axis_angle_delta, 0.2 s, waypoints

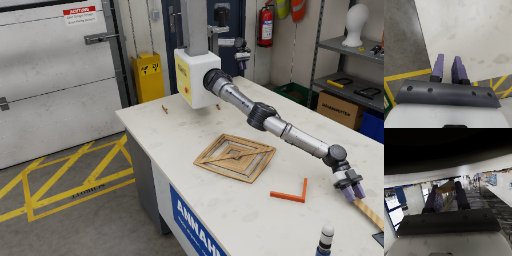R 248 -997 32, -6 -85 -52, 100 -7 0, 30. L 439 253 109, -8 -49 -87, -99 17 0, 20. Base. Camera -586 -1645 896, 26 82 -51, 94 -34 -6

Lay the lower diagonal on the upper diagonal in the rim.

right position: 0.2 0.9 -0.3; rotation: 1.00 0.01 0.06 0.8; gripper: 0.0
left position: 0.0 0.2 0.1
